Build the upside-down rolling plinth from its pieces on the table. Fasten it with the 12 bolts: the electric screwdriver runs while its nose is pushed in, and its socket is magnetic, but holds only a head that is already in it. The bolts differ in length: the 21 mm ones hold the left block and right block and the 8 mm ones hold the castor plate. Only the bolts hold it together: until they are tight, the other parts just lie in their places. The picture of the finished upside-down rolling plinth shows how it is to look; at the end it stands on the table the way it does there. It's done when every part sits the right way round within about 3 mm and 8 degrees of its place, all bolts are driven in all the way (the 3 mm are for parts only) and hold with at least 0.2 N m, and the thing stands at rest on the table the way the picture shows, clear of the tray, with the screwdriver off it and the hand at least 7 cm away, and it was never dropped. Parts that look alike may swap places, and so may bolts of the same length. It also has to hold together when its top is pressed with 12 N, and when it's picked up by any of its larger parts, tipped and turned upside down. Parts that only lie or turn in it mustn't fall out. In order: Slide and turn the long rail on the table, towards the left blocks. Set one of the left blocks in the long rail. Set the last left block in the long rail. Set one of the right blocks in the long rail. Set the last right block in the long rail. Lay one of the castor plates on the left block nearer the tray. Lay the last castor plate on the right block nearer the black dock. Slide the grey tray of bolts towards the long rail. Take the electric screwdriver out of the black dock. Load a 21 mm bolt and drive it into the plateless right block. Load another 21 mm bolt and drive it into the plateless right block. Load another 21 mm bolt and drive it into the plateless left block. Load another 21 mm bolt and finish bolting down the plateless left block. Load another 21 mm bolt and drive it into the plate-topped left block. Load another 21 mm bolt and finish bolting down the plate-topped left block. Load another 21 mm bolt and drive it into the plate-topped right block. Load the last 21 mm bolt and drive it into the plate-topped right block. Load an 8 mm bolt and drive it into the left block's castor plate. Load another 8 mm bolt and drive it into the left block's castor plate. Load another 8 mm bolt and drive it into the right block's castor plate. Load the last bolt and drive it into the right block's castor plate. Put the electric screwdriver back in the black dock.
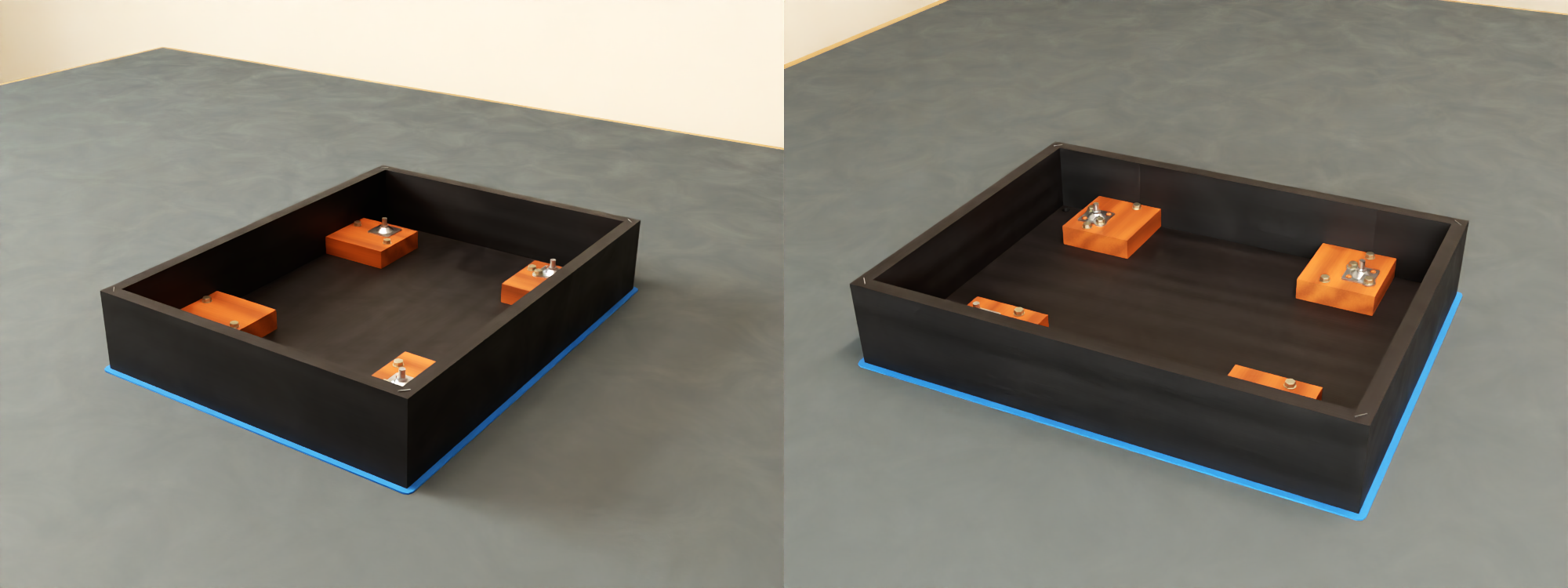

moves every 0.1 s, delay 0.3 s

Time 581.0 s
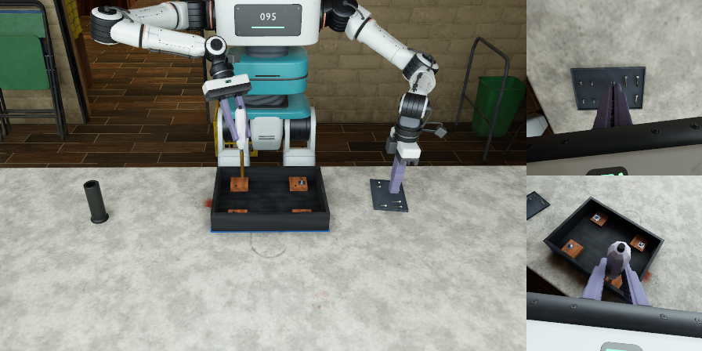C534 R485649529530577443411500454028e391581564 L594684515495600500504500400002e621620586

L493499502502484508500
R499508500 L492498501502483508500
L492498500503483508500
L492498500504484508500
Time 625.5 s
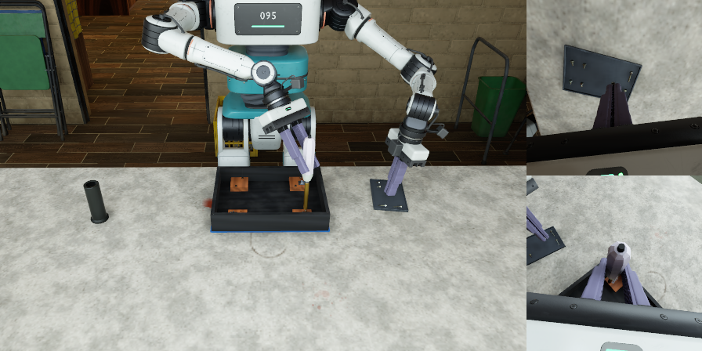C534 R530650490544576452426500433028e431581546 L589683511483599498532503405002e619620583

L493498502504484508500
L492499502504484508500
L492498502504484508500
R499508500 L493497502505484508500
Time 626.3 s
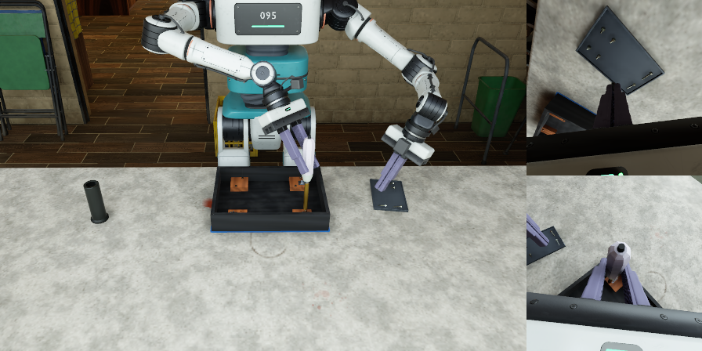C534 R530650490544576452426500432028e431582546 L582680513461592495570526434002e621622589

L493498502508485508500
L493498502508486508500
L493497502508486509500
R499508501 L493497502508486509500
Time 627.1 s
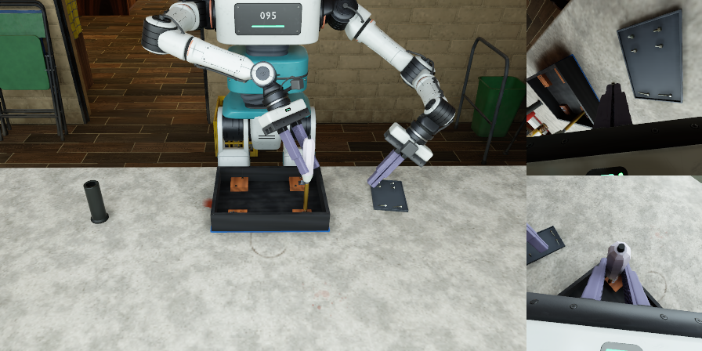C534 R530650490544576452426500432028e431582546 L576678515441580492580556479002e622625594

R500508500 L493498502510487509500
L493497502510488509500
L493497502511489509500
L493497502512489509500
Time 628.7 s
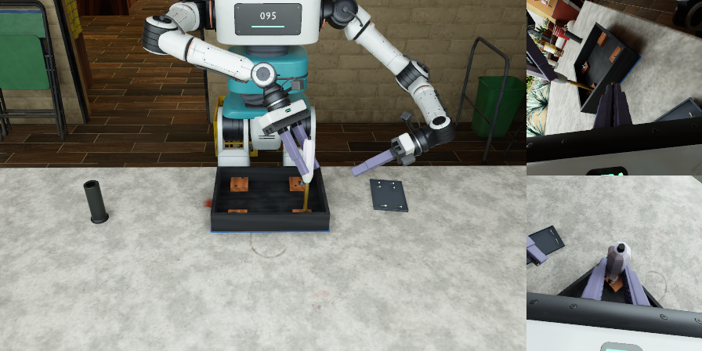C534 R530651490544576452426500432028e431582546 L563671519412546489526565571002e621631600

L493496502515494510500
L493497502515495510500
L494497502515495509500
L494496503515495509500
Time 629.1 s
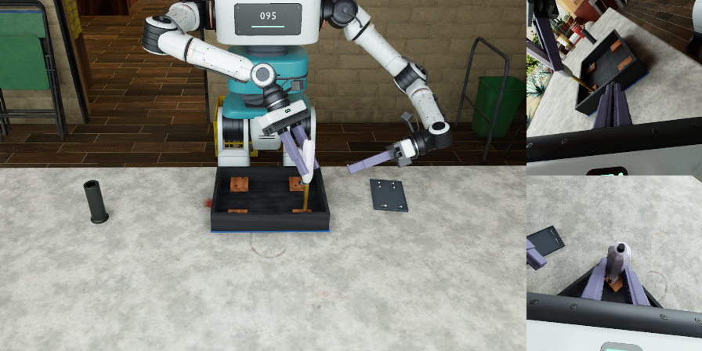C534 R530651490544576452426500432028e431582546 L560669520407536488508550586002e620633602

L494496503515496509500
L494497502516497509500
L494497502516497509500
L495496502514497509500
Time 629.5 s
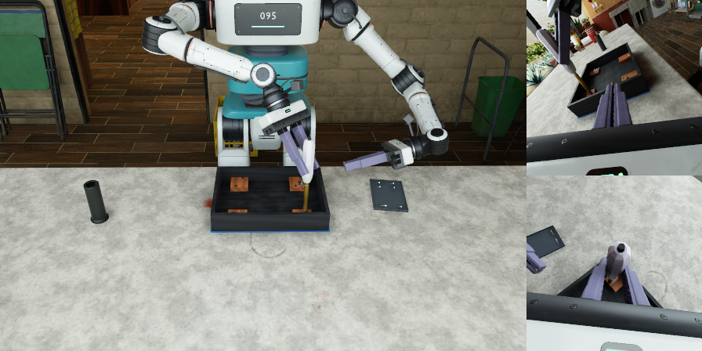C534 R530651490544576452426500432028e431582546 L557667522404524488496529596002e618635602

L493497502511498507500
L488498500508499505500
L486499499505500503500
L488500498
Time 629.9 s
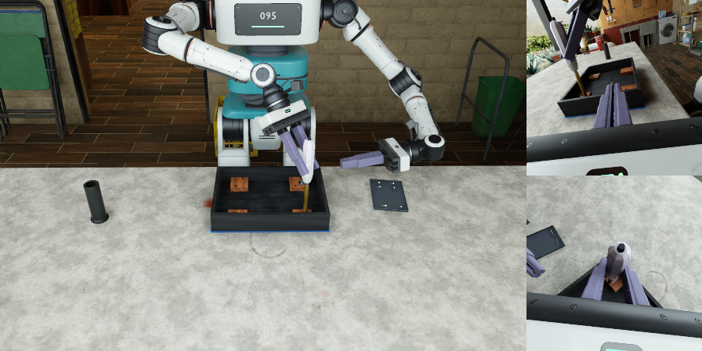C534 R530651490544576452426500432028e431582546 L554665523402513488489504599002e616638603

L492500498
L494501499
hold
L499501500
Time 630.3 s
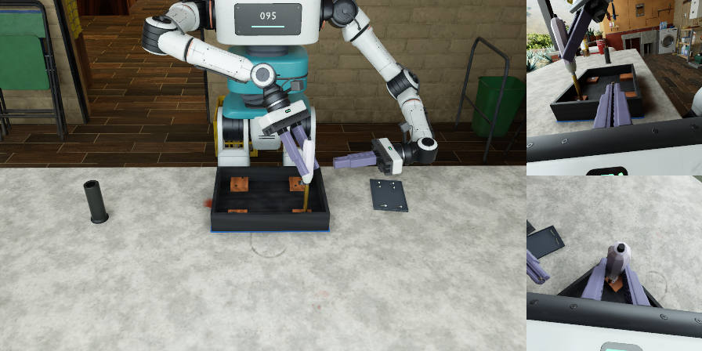C534 R530651490544576453427500432028e431582546 L550665522401511489489499599002e615639602

hold
hold
hold
hold
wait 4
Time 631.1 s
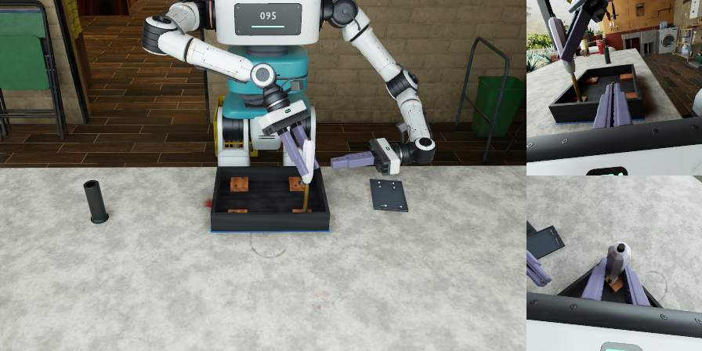C534 R530651490544576452426500432028e431582546 L548665522401511489489499599002e614640603

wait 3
R500504501
R500497501
R500487502
R502473504501499500500
R506461510501496500500
R514465521500491501500
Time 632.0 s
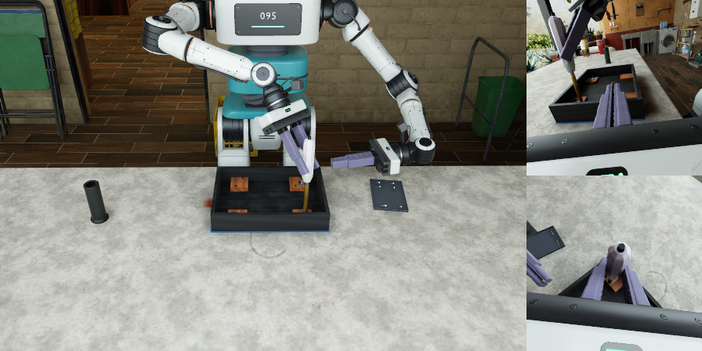C534 R530651490544576452426500433028e431582546 L548665522401511489489499599002e614640603

R522472531500487501500
R527475538500485500500
R527477539500484500500e507487501
R525479537500485500500
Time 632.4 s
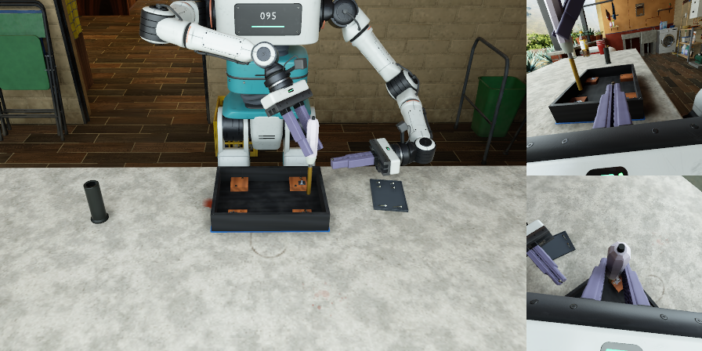C534 R535636497547577458433500426028e431573547 L548665522401511489489499599002e614640603

R523481533500486499500
R518486527500489499500
R513491519499492499500
R507499510
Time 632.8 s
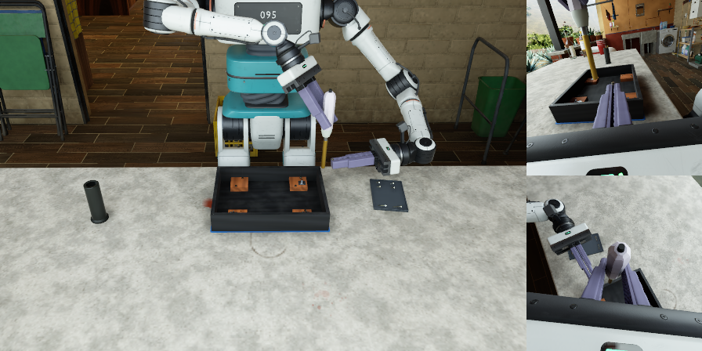C534 R545627512555577468450500414028e434569548 L548665522401511489489499599002e614639602

R503505504500498499500
R501507501
R500505500
hold
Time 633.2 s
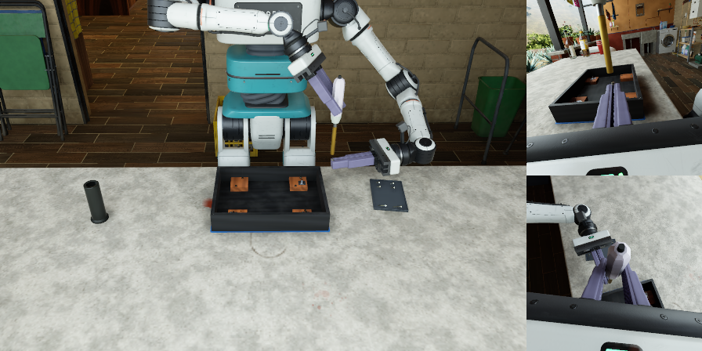C534 R551623521559577475461500408028e436568548 L548665522401511489489499599002e614639602

hold
hold
hold
hold
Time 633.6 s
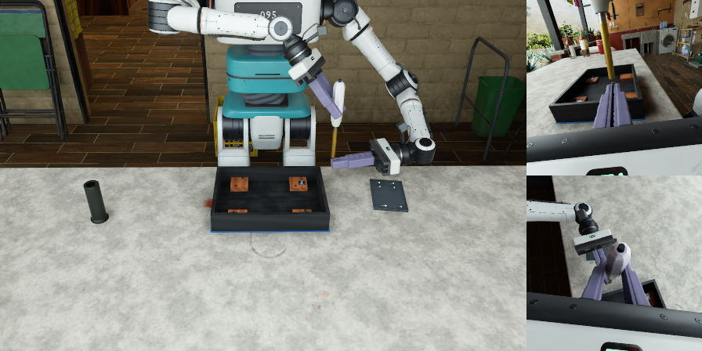C534 R551626521560576475462500408028e436570547 L548665522401511489489499599002e614639602

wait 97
R500500500
R501502500
R501503500
R500503500
R499502501 L500499500
R499502501
R500502500
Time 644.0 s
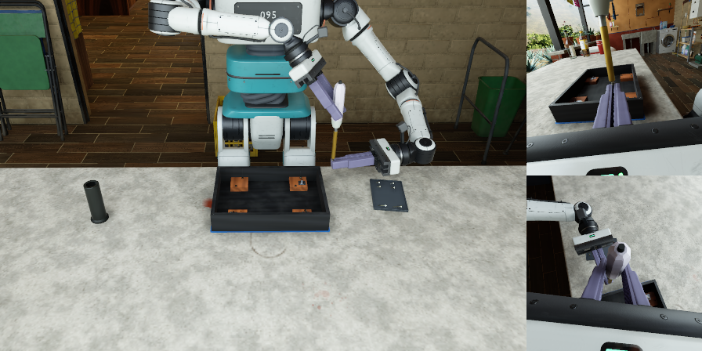C534 R552627521560576475462500408028e436570547 L548665522401511489489499599002e614639602

R500502500
R500501500500503500500 L499500500500497500500
R500500499500507500500 L499499500500494501500
R500499499500511500500 L500498500500490501500
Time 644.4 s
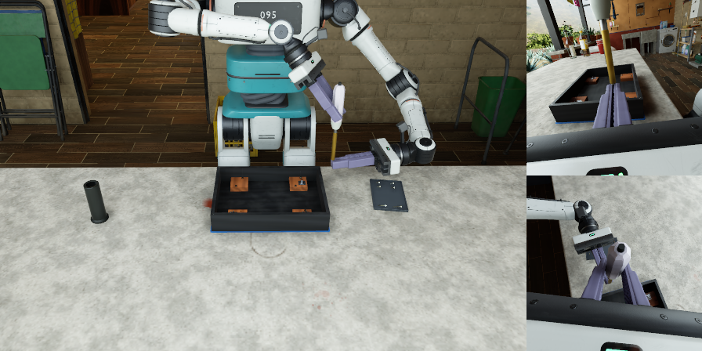C534 R551628521560576476462500408028e436571547 L548665522401511489489499599002e614639602

R500500499500514500500 L501499499500486501500
R499500499500516500500 L500499500500484501500e511499535
R499500500500517500500e515488503 L500499500499483500500
R499500500500518499500 L501499500499483500500
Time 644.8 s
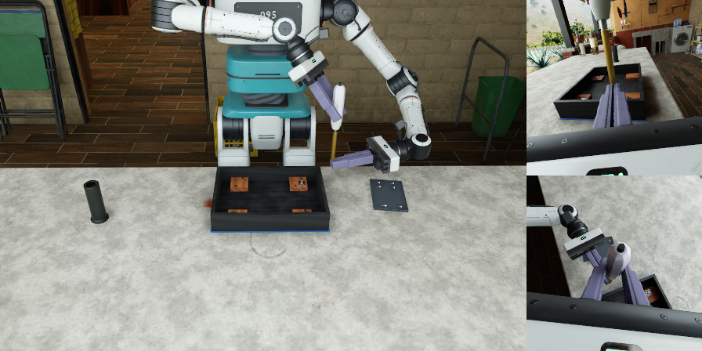C534 R551628520556577468450500413028e438569547 L548665522403511477477499597002e616640608

R499500499499517499500 L501498499500483501500
R499501499500514500500 L500499499500486501500
R499501499500510500500 L500499500499490501500
R499501500500506500500 L500500500500494500500
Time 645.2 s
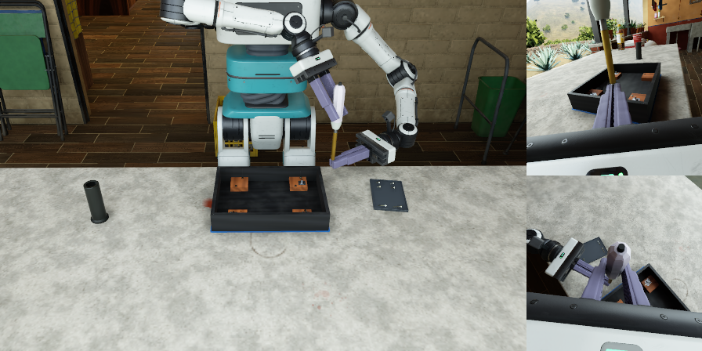C534 R551628520546577455429500429028e444564549 L549665522413511452452499588002e619639624

hold
R500500500
hold
hold
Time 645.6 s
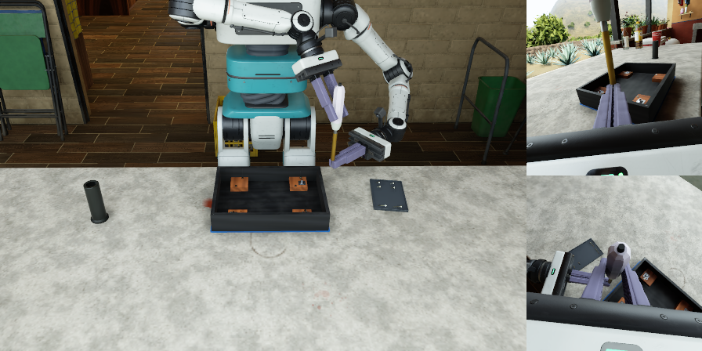C534 R551628520539577449421500439028e450563549 L549665522420511441440499580001e618639633

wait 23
L500500500500500500515
L500500500500500500513
hold
hold
hold
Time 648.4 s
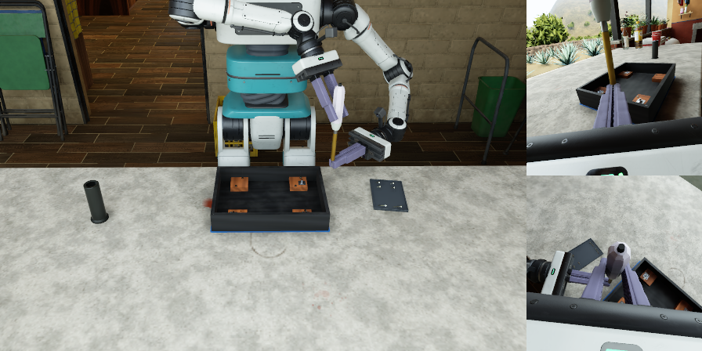C534 R551629520539577449421500439028e450563549 L549665522420511441440499580001e618639633

hold
L502500502
L509500507
L514500509498500498500
L511502506495501493503
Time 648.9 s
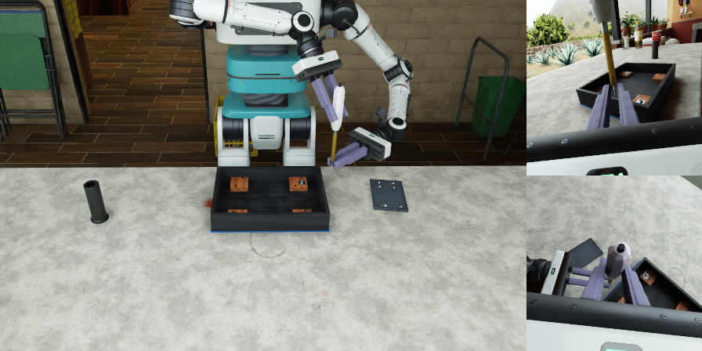C534 R551629520539577449421500439028e450563549 L549665522420511441440499580014e618639633

L507503500492501488500
L505503497490502485500
R499498499 L505503497489503485500
R496496495 L504502496489503485495
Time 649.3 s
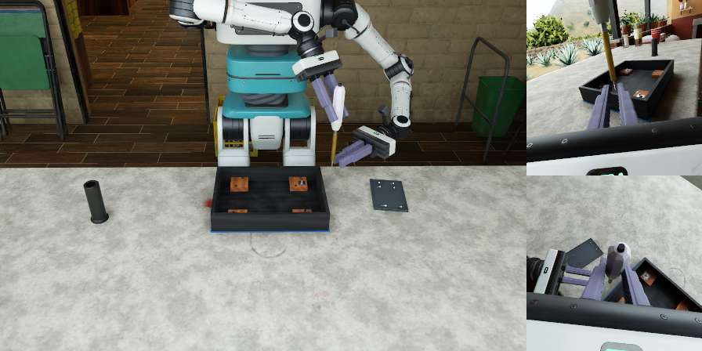C534 R551629520539577449421500439028e450563549 L553666525421514441441507581014e620637636

R492495488500499500500 L504503496490503485500
R486498479 L504503496490503485500
R481501471500498500500 L504503496490504485505
R477502466500497500500 L504503496490504485500
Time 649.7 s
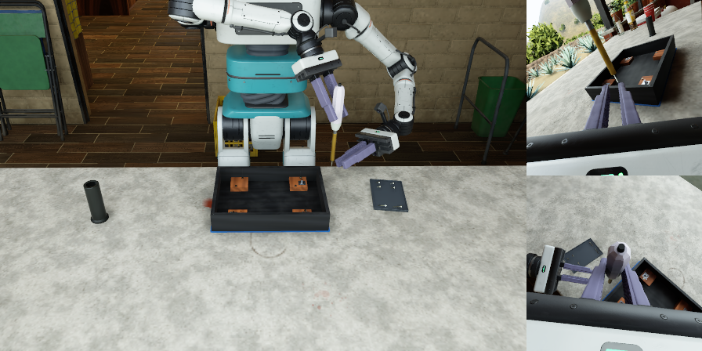C534 R550628519539577449421500439028e449563549 L555667523422521441448531580017e622635634

R475502463 L504503496490504485500
R475503463500498499500 L505503497491505485500
R475503462499497500500 L505502497491506485500
R474503462499498500500 L505502496491506485500
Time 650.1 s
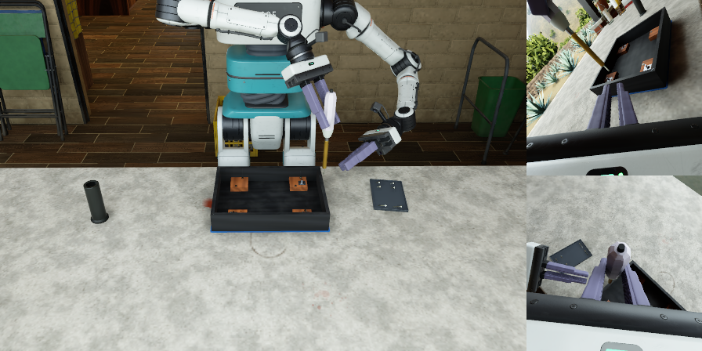C534 R542628507541577451423500437028e440565548 L557668522425530441462553576012e624632632

R476506465499498500500 L504503497491506485500
R482515473 L504503497491506485500
R490523482 L505502497491507485500e508490492
R496523491500500500500 L505502497491508485500
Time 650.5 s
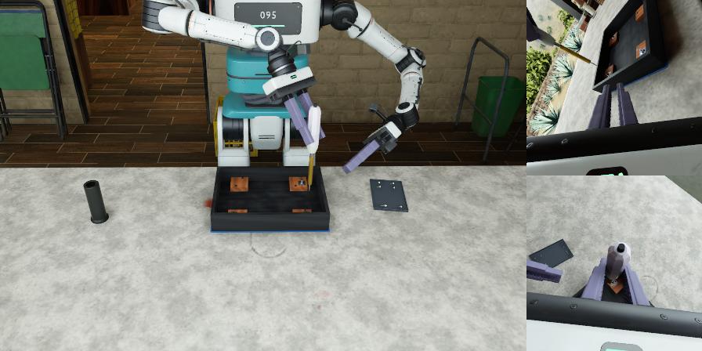C534 R531630490543577452425501434028e431570548 L559669520428539443483571569012e627629629

R500517496 L505502496491508486500
R501511499 L504502497492508486500
R500508500 L504503497492508486500
R499505500 L505503497492508486500
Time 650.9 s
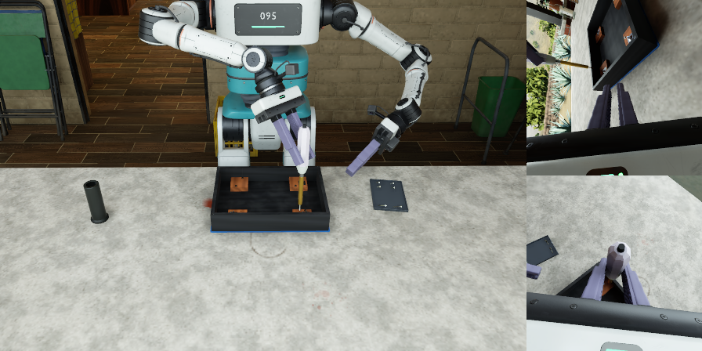C534 R526639481543577453426500433028e429577547 L561671519432547444508581558012e630625626

R500503499 L505503497492509486500
L505502497492510486500
L505502497493510486500
L505502497493510486500
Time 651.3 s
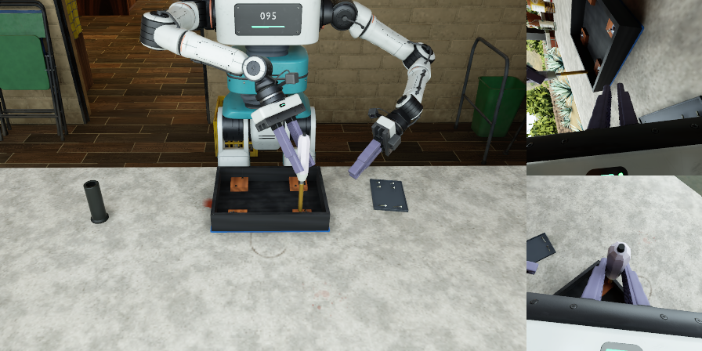C534 R526643480543577453426500433028e430579547 L563672517436555446533583545012e631623623

L505502497493510486500
L505502497493510486500
L505502497494511487500
L505502497494511487500
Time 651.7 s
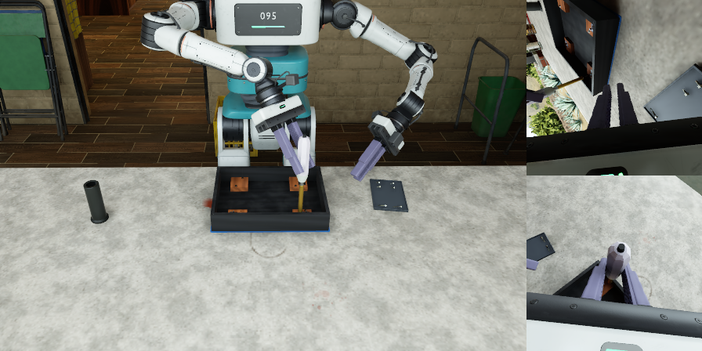C534 R526644480543577453426500433028e430579547 L565673516441562449556577529012e631622619

L505503497494511487500
L504502497494512487500
L505502497495512487500
L505502497495512487500
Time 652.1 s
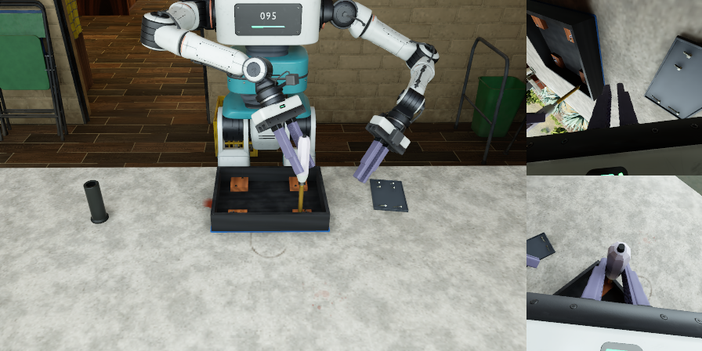C534 R526644480543577453426500433028e430579547 L567674514447570452577564508012e631621615

L505503497495513487500
L505502497495513488500
L505502497496513488500
L505502497496514488500
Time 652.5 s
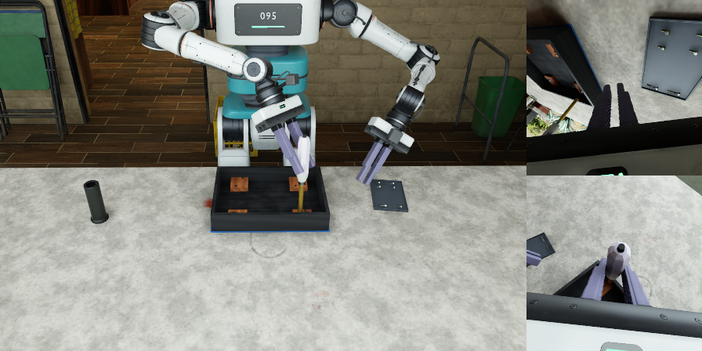C534 R526644480543577453426500433028e430579547 L569675513452575455587549490012e631621612

L505502498496514488500
L505502497496514488500
L505502497497514489500
L505502497497514489500
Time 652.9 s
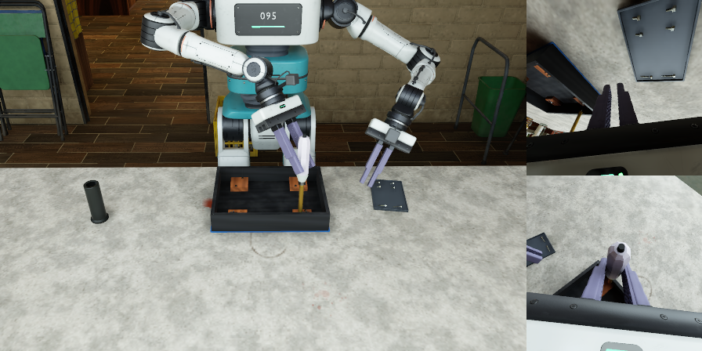C534 R526644480543577453426500433028e430579547 L572676511458582460589528465012e629621606

L505502497497514489500
L505502497498514489500
L505501497498515489500
L505501497498515489500
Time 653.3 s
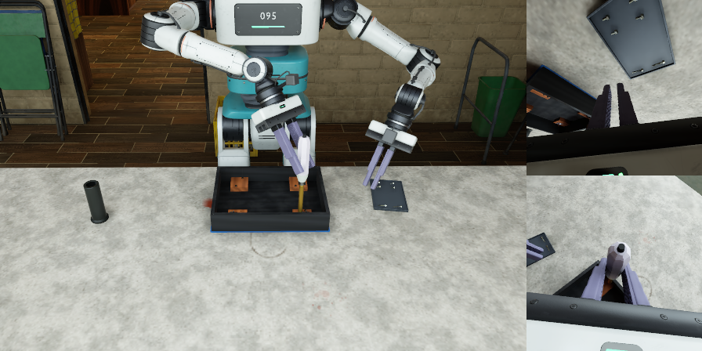C534 R526644480543577453426500433028e430579547 L574677510464586463584513447012e628621603

L505502497499515489500
L505502498499515490500
L505501497499516490500
L505501497500516490500
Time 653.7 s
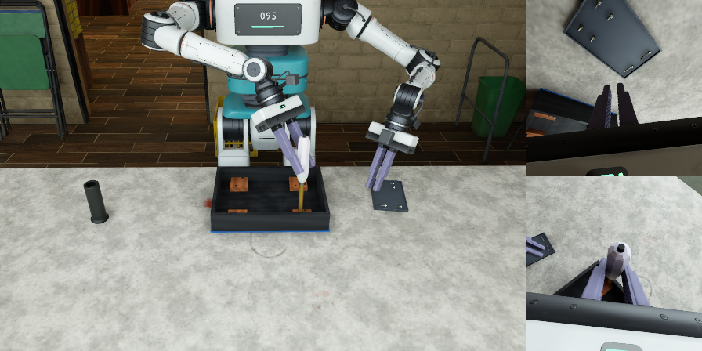C534 R526644480543577453426500433028e430579547 L576678509471590468570497429012e627621598

L505501497500516491500
L506502497500516491500
L505502497500516491500
L505501497501516491500
